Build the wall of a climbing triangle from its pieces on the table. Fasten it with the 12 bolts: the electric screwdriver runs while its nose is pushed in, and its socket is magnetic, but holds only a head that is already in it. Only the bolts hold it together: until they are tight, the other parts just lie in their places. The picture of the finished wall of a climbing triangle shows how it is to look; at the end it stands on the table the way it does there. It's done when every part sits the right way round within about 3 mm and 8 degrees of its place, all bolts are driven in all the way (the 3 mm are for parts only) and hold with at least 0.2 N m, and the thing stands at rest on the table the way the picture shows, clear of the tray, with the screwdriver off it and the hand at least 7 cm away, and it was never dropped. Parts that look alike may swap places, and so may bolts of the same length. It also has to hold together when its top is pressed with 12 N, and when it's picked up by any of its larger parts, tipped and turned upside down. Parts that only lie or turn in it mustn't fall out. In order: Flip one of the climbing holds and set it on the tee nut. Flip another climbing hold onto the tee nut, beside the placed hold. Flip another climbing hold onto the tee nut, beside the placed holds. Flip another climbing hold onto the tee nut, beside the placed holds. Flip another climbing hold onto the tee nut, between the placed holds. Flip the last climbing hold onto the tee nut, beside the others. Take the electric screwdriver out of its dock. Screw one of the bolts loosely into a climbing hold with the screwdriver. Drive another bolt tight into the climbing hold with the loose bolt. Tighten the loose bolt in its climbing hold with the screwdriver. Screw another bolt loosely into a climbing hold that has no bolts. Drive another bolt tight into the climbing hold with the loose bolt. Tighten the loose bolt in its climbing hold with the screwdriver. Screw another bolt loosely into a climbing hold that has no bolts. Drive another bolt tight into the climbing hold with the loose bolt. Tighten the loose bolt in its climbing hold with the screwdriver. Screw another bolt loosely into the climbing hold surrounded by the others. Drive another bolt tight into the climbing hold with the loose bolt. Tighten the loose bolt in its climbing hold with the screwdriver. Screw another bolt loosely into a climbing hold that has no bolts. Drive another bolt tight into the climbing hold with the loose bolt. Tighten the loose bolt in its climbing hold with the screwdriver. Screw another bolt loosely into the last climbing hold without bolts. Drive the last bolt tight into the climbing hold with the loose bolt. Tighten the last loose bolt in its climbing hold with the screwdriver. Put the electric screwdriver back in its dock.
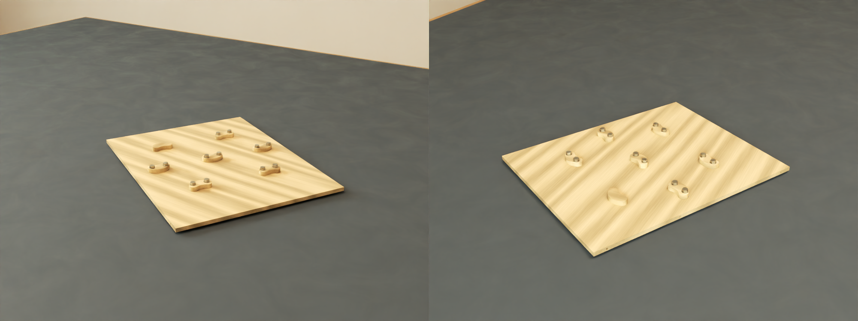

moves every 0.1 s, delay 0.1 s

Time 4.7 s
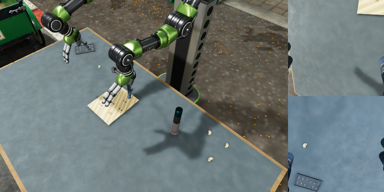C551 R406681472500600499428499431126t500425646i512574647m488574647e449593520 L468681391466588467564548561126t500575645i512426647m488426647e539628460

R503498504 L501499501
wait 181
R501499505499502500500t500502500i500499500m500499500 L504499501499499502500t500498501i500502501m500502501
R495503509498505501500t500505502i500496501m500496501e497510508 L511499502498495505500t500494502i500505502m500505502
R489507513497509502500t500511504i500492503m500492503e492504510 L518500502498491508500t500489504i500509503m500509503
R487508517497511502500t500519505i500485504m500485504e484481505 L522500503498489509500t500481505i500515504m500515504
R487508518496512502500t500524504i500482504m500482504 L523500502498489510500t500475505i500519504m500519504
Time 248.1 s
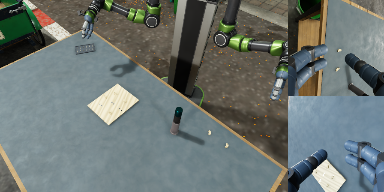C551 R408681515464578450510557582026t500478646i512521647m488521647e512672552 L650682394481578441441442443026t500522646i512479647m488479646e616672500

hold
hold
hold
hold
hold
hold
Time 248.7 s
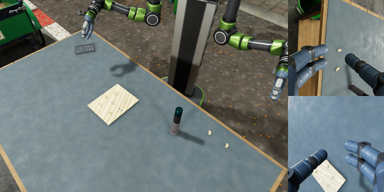C551 R408681515464578450510557582026t500478646i512521647m488521647e513669552 L650682395481578441441443443026t500522646i512479647m488479646e616669501

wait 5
B502505500
B505515500
L502500499 B509526500
R504497497 B513537500
B517547500
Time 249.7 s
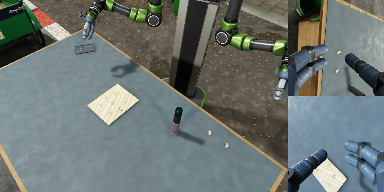C551 R411681512464578449510557581026t500478646i512521647m488521647e517669548 L653681391481578440441443444026t500522646i512479647m488479646e620669497

B519554501
L501501499 B520559501
B521562501
B522563500
B522562500
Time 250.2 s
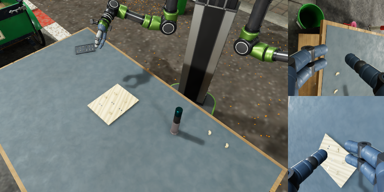C551 R433680489464578450510557582026t500478646i512521647m488521647e538669526 L676682369481578441441443443026t500522646i512479647m488479646e641669475

B521558500
B519552501
B516545501
B512536500
B508525500
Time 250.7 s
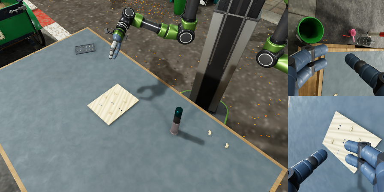C551 R455680466464578450509557582026t500478646i512521647m488521647e560669503 L698682346481578441441443443026t500522646i512479647m488479646e663669453

B505513500
hold
hold
hold
hold
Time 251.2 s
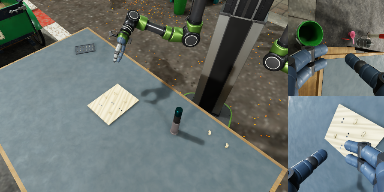C551 R460680461464578450510557582026t500478646i512521647m488521647e565669498 L703682342481578441441443443026t500522646i512479647m488479646e668669448

hold
hold
hold
hold
hold
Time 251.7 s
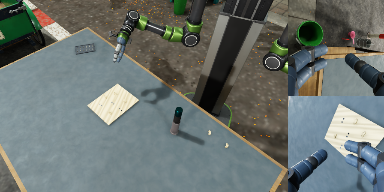C551 R460680461464578450509557582026t500478646i512521647m488521647e565669498 L703682341481578441441443443026t500522646i512479647m488479646e668669447

hold
hold
hold
hold
hold
